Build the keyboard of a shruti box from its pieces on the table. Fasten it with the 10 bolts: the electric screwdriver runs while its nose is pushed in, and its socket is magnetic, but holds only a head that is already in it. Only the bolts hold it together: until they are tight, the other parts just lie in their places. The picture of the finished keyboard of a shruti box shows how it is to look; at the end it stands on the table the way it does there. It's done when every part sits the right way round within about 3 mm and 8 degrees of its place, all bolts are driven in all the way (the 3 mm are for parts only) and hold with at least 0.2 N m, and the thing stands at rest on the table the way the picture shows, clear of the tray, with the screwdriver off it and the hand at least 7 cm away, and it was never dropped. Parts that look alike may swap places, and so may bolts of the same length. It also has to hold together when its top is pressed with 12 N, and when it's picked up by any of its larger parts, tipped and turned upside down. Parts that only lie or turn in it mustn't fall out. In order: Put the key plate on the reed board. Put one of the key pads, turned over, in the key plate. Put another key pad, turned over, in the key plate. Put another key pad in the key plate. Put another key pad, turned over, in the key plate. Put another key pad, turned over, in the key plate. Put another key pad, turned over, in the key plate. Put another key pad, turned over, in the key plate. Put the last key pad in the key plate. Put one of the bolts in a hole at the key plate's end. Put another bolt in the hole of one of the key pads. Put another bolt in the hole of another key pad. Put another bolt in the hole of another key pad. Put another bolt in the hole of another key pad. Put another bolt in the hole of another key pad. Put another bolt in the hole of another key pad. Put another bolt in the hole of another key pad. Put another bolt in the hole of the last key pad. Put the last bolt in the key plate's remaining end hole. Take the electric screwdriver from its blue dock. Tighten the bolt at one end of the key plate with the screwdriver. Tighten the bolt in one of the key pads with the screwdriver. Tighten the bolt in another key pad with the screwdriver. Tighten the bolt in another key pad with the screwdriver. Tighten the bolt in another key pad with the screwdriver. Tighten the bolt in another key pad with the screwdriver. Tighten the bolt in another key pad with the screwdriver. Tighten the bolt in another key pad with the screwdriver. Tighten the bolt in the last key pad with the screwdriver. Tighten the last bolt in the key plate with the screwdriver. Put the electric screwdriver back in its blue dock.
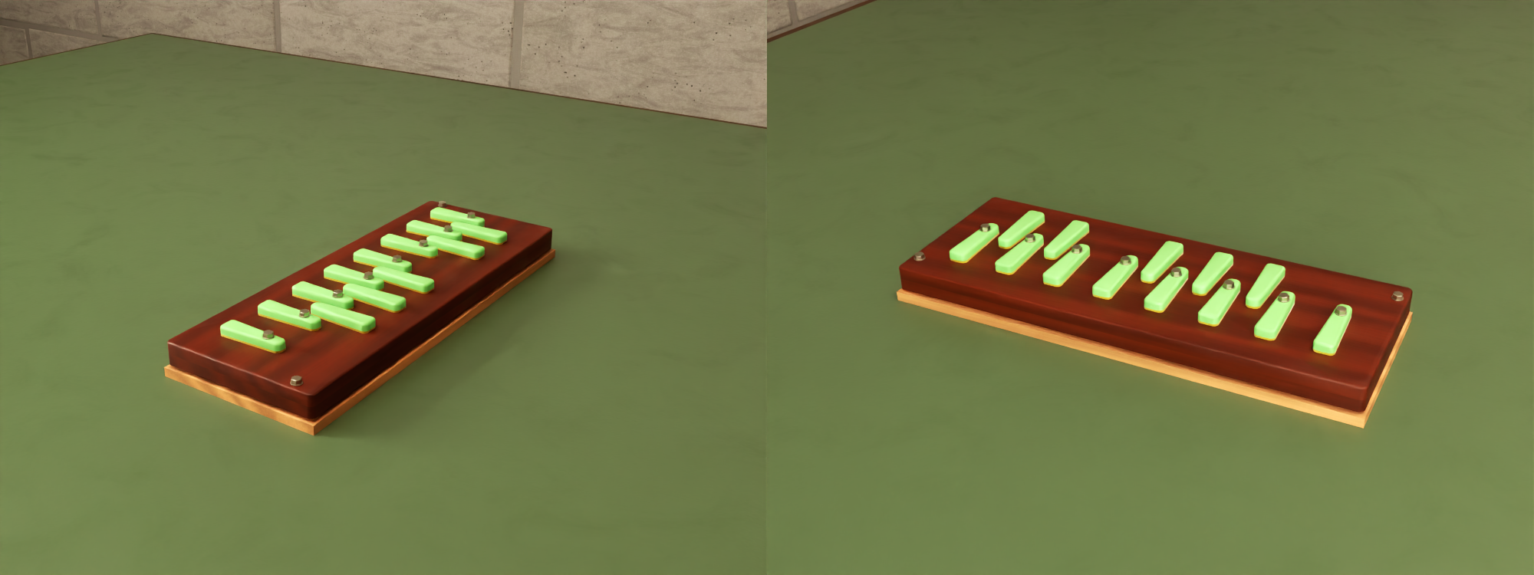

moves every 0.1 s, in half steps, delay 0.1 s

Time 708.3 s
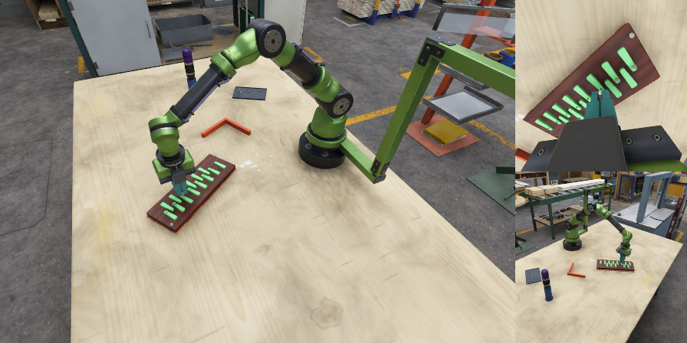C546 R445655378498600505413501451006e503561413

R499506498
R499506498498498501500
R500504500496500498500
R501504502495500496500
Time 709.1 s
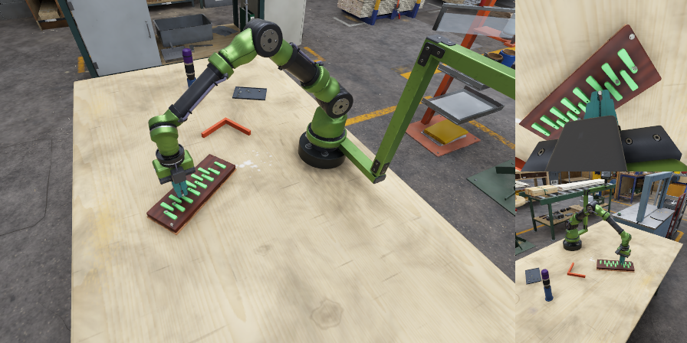C546 R445657378501600498413500450006e502561416

R500504503480500490500
R500502503480500490500
R498502501480500490500
R498502501483500490500
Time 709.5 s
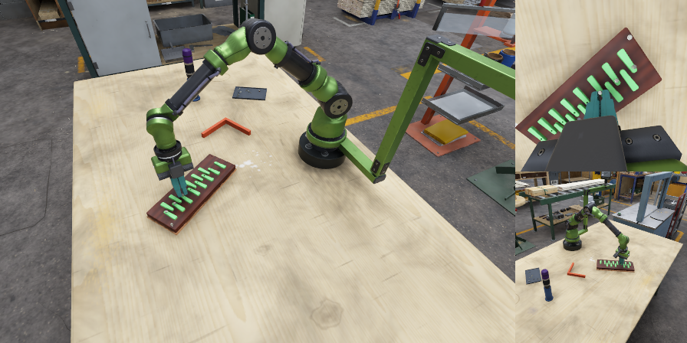C546 R445657378509598484413499450006e499563422

R498502501486500491500
hold
R500500500496500498500
hold
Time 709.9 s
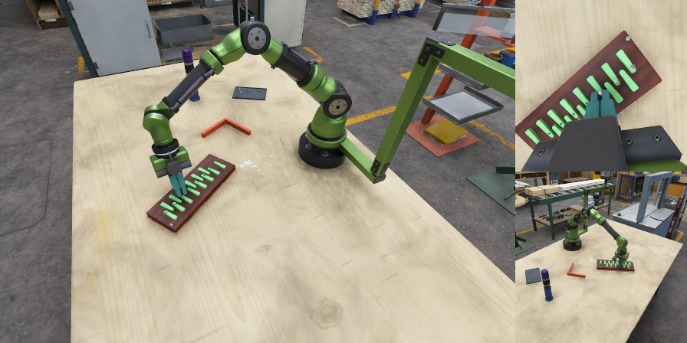C546 R445658379514596475413500450006e496565427

hold
Re497502507
R500500500500500500514
R500502500500500500505
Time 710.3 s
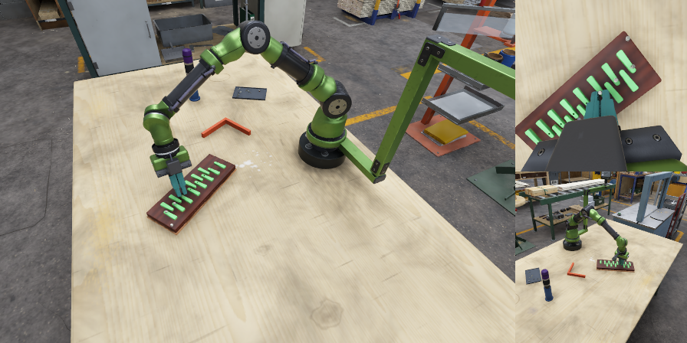C546 R445658379514596475413500450006e496565428

hold
hold
hold
hold
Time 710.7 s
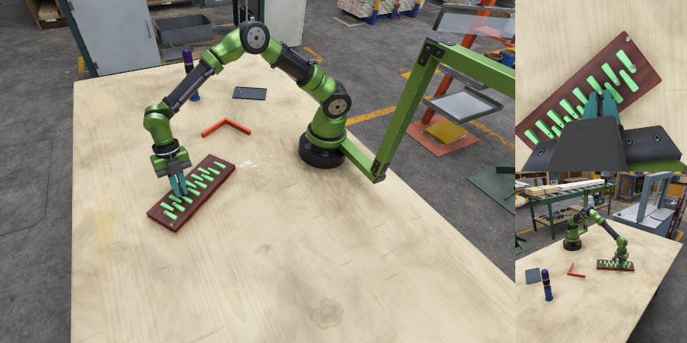C546 R445658379514596475413500450011e495566428

hold
hold
hold
hold
